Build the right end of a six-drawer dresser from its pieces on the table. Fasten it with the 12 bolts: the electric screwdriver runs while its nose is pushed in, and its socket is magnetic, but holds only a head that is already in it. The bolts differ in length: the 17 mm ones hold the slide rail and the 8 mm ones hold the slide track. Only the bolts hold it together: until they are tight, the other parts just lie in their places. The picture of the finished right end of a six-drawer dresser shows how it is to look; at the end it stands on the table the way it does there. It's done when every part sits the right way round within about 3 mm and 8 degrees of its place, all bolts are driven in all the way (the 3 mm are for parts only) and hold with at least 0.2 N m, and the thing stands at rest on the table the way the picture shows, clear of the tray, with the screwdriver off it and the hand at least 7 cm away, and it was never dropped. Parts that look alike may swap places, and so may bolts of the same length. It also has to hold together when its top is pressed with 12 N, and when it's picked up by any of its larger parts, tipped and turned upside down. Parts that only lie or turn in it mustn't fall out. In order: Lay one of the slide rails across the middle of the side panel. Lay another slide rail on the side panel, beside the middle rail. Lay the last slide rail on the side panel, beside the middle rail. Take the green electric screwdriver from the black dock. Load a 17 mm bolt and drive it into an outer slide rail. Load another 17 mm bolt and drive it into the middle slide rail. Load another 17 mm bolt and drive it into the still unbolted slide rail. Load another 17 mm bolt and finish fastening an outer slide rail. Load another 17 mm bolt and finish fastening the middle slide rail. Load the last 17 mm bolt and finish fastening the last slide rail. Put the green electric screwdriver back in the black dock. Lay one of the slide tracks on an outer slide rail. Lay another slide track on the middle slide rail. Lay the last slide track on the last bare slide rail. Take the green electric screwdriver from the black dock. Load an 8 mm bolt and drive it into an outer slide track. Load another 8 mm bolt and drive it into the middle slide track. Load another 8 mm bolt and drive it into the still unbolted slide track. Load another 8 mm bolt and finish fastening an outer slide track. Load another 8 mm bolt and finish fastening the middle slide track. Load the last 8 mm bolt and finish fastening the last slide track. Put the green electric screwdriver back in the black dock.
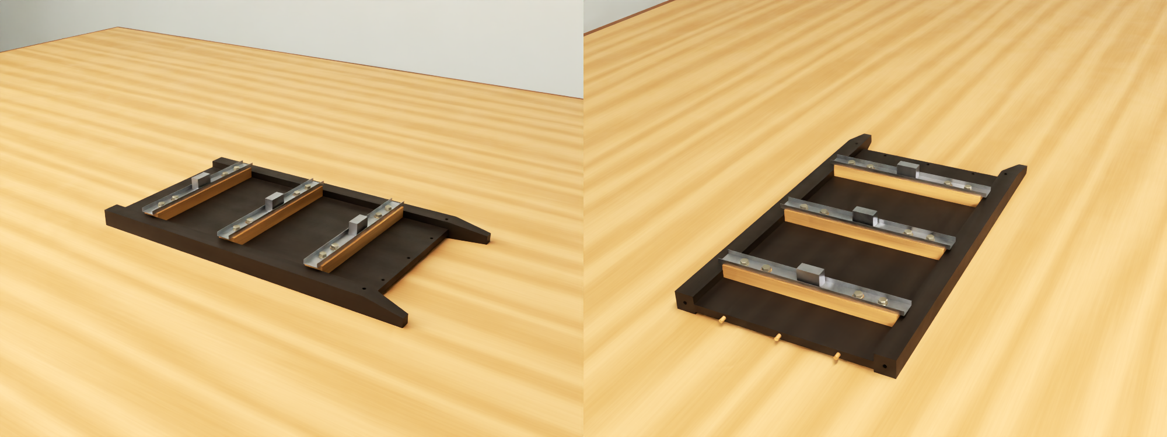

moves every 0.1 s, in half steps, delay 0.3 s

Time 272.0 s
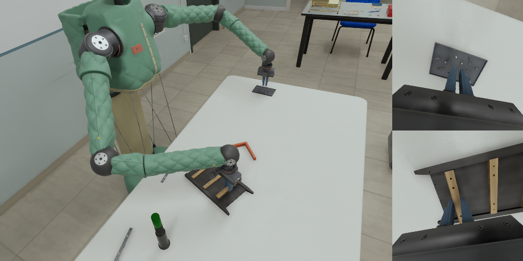C541 R518744426500600500435500576015e391683422 L604742643500600500590500457009e526637731

R496512501
R496506498
R493502498502500499500
R492502496500500500500
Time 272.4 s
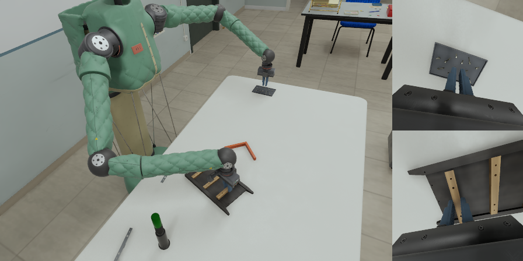C541 R518747427506600504435501576015e388684423 L604741643500600500590500457009e526637732

R495502496497500502500
R496502498495500506500
R497502500495500506500
R497504500495500506500
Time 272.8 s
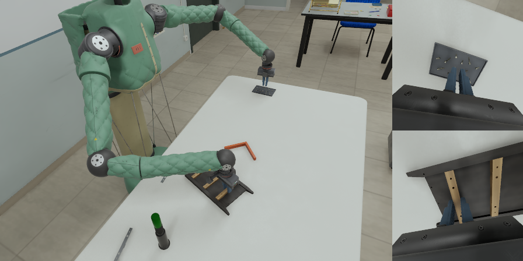C541 R517748426506600504435501576015e387685423 L604742643500600500590500457009e526637731

R499504498
R497504500
R497504500
hold
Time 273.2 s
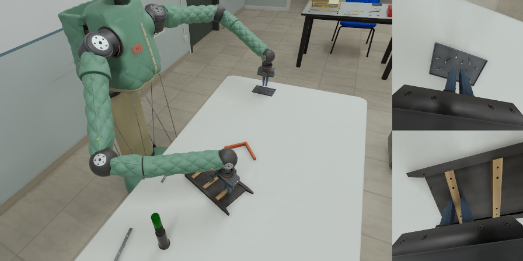C541 R517749426502600501435501576015e389684423 L604742643500600500590500457009e526637731

R497498500
hold
hold
R497498500500500500500
hold
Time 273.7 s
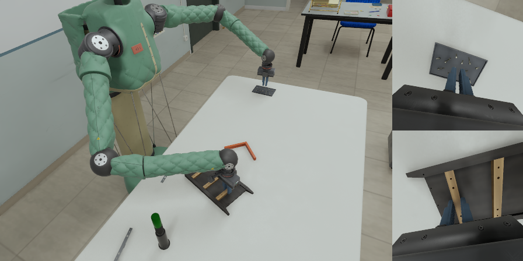C541 R517750426501600501435501576015e389685424 L604742643500600500590500457009e526637731

hold
Re511526522
hold
hold
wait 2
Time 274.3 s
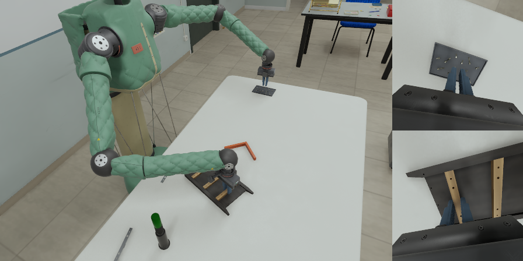C541 R517750426501600501435500576015e389686425 L604741643500600499590500457009e526637731

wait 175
R497498500500500500514
hold
hold
hold
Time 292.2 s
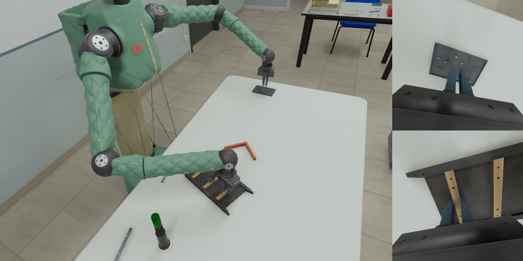C541 R517750426501600500435500576015e389688426 L604742643500600500590500457009e526637731

hold
R500488500
R500474500
R498456501
R497444500500500500531
R488434491500496500500
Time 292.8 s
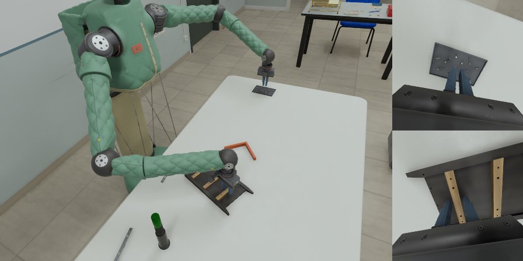C541 R517749426501600500435500576029e389687426 L604742643500600500590500457009e526637731

R473428477500494500500
R455428463500490500500
R441432454500486500500
R433432450502484499500
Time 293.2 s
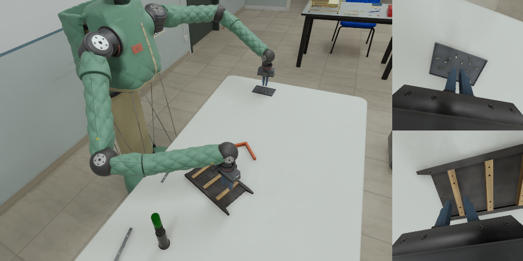C541 R517739426501600500435501576029e389684423 L604742643500600499590500457009e526637731

R431436447500484500500
R434436444501484502500
R438436446501486502500
R437434442500486500500
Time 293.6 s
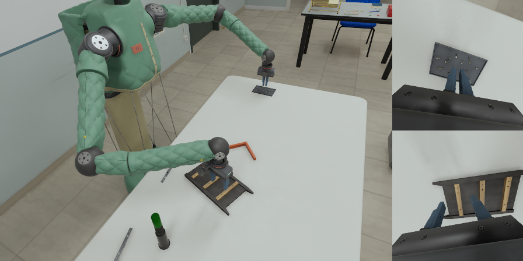C541 R506724417502600500428501569060e378675417 L604741643500600500590500457009e526637731

R436436443500484500500
R434438442500484500500
R433436440500484500500
R433446443501486502500
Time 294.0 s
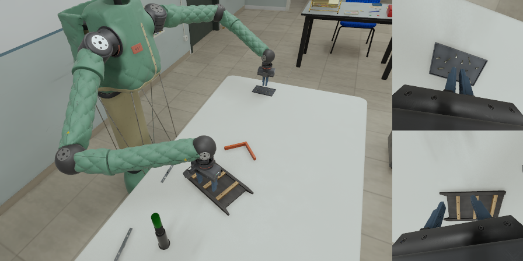C541 R493711406501600500421501561060e365665412 L604742643500600500590500457009e526637731

R429452438501488502500
R429464441500490500500
R434474447500494500500
R434482447500496500500
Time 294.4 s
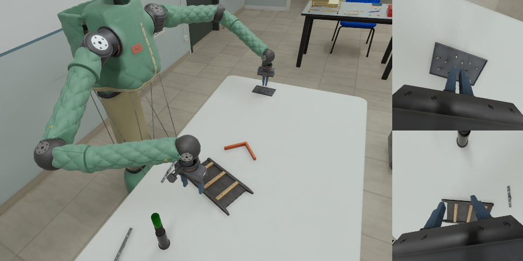C541 R480699394501600501414500552060e353654408 L604741643500600500590500457009e526637731

R432492446
R431498444
R432500446
R440500450
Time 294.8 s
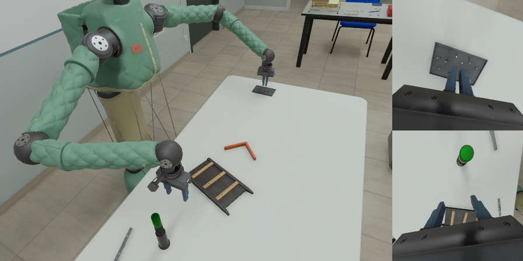C541 R466694382501600501412500547060e341644408 L604741643500600500590500457009e526637731

R453500463
R470500480
hold
hold
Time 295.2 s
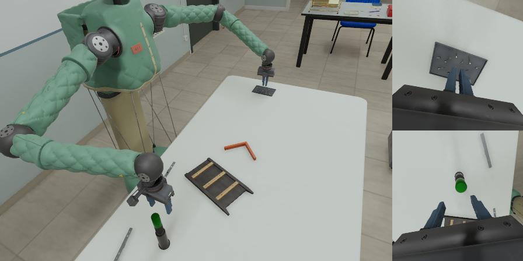C541 R452694370501600501412500547060e331636409 L604741643500600500590500457009e526637731

R500496503
hold
hold
hold
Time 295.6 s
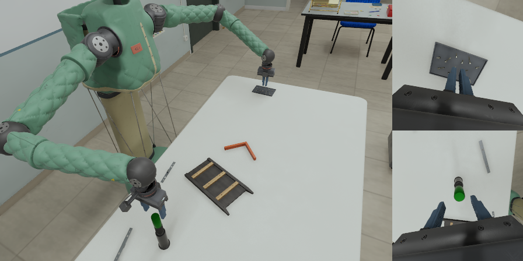C541 R449695367501600501412500547060e328633409 L604741643500600500590500457009e526637731

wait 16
R496502501
R492512503
R490530503
R492548503
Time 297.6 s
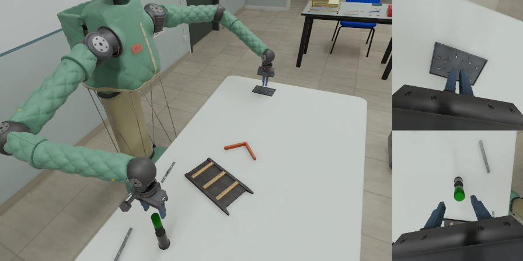C541 R449694367501600501412500547060e328633409 L604741643500600500590500457009e526637731

R494560502497500500500
R497564502
R498560501
R498550504
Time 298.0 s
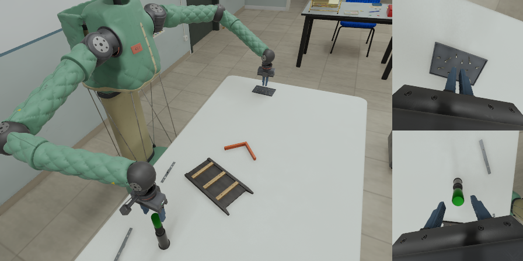C541 R448701368501600501412500547060e328634409 L604741643500600500590500457009e526637731

R497534502500500500500
R498522501
R498514501
R498510501
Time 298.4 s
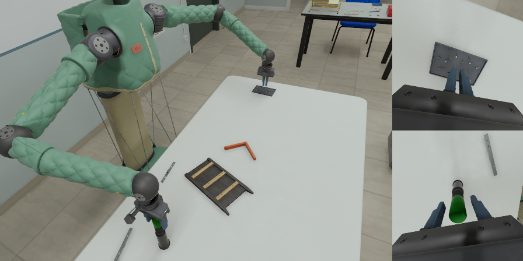C541 R447714368501600500412500547060e328638410 L604741643500600500590500457009e526637731

hold
R500500503
R500496503500500500460
R498496504500500500460
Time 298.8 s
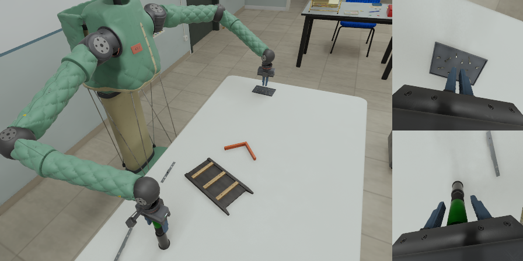C541 R447718368501600500412500547060e329640410 L604741643500600500590500457009e526637731

R497496502500500500460
R498496501500500500460
R498496501500500500463
hold
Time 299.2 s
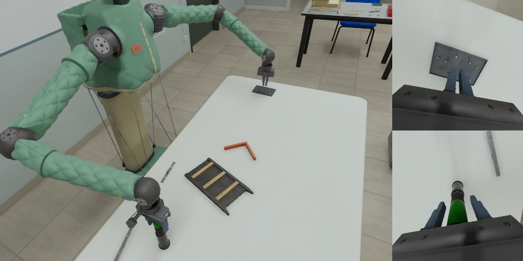C541 R447718368500600500412500547048e329640410 L604741643500600500590500457009e526637731

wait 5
Re511530504
hold
hold
hold
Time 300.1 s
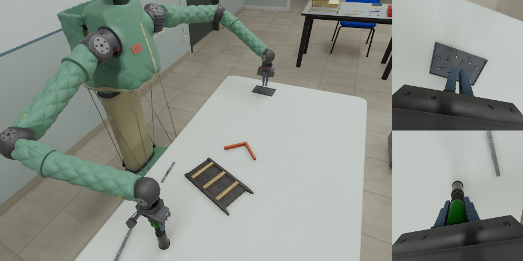C541 R447718368500600500412500547031e329640410 L604741643500600500590500457009e526637731

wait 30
L497506500499502498500
L493516498499504498500
L492524496500504500500
L491524494500504500500
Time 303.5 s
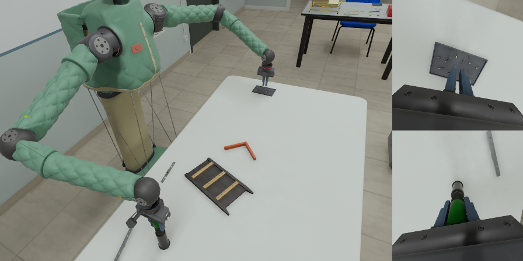C541 R447718368500600500412500547031e329642411 L604741643500600500590500457009e526637731

L492524496500504500500
L493522498500504500500
L494518499
L497512500
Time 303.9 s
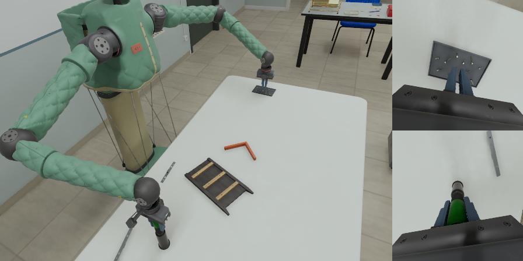C541 R447718368501600500412500547031e329642411 L603746642500600499589500455009e527639730

L498510501
L498508501
L498504501
hold
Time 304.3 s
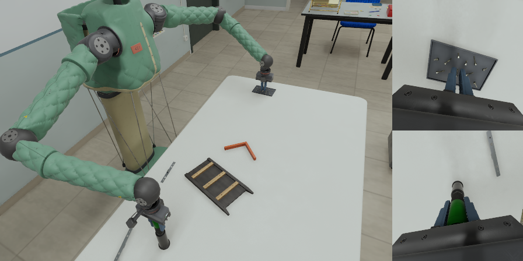C541 R447718368500600500412500547031e329642411 L602750641500600500588500453009e527640729

hold
hold
L500498503e486550501
hold
hold
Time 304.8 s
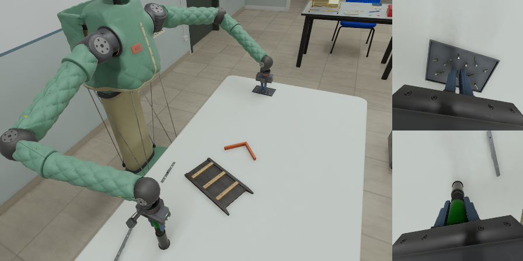C541 R447718368500600500412500547031e329642411 L602752641500600500588500453009e527641729

hold
hold
hold
hold
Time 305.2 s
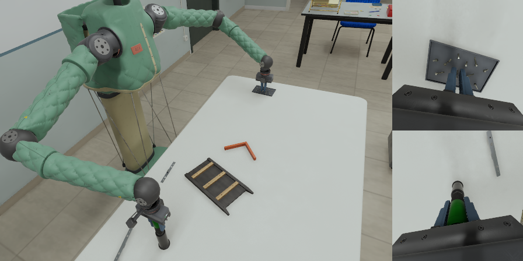C541 R447718368501600500412500547031e329643411 L602751641500600499588500453009e525646730

L498498501
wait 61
L498498501499500498492
hold
hold
hold
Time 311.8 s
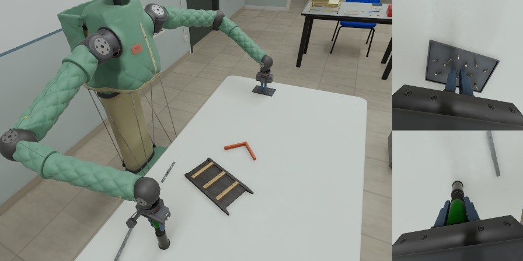C541 R447718368500600500412500547031e329643411 L602752641500600500588500453009e525647730

R498494501 L498494501
R498482501 L498484501
R498462501 L498468501
R496438501 L496452498500500503500
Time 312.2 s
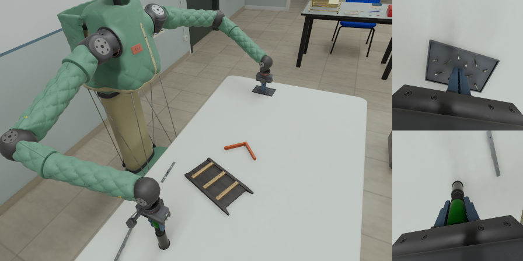C541 R447718368501600500412500547031e329643411 L602752641501600499588499453002e525646730

R494422502 L490446490498502504500
R495416506 L478458464494504509500
R496418508 L465476439489506516500
R500414503 L453490413485510521500
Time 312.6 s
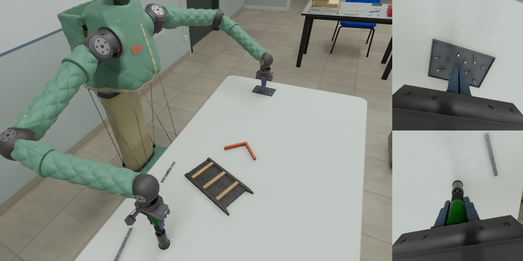C541 R447712367500600500412500547031e328640410 L601746641500600499588500453002e524644731

R502418503 L447496405484510522500e529528451
R511436522 L446498403482510523500
R524456542 L447492405482510523500
R539476566 L444494404482510523500
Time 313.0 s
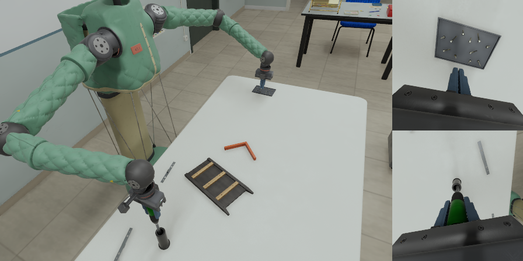C541 R447696368500600500412500547031e326634410 L595740629490599493586505449002e526646728

R552484584 L442492401482510523500e528536444
R558492592 L442492398482508523500
R559492593 L443490396479508523500
R556492593 L443488396479508523500
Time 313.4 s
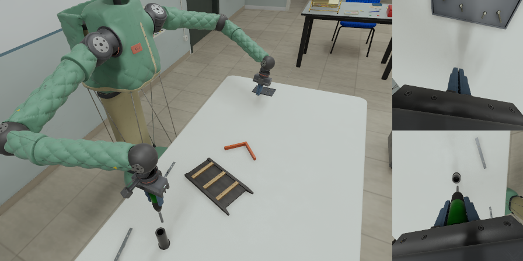C541 R452686375500600500412500547031e329634409 L584739608473595482581512442002e531652720

R552494591 L446486400478508521500
R553492592 L443488400478508521500e518544430
R555492591 L443492403480508520500
R555490588 L443494403480508520500
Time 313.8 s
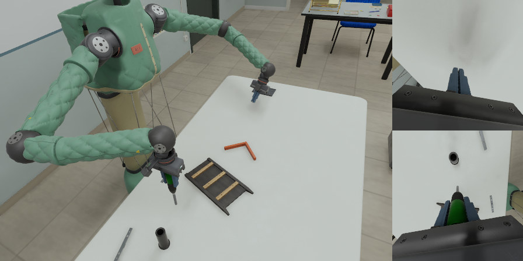C541 R464686394500600500412500547031e338644408 L572738587457586473575516435002e535659709

R557492590 L442496401478508521500
R554494590e580526501 L446494403478506521500
R552496591e579512499 L447490402477506519500
R555496594e582504497 L446490400477506519500
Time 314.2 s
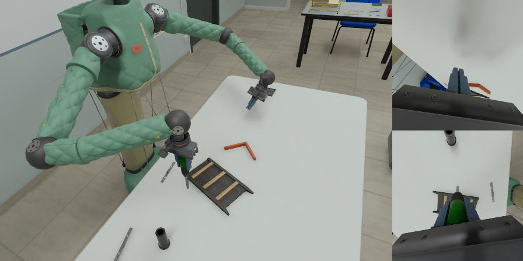C541 R475685412500600500412500547031e351653409 L560736565443574464568517428002e537668697

R557498594e590510501 L447494405477504519500e497554418
R556496596e591502502 L450490402477504519500
R555496598e594502505 L452486401477504519500
R551496596e592508509 L447488402477504519500
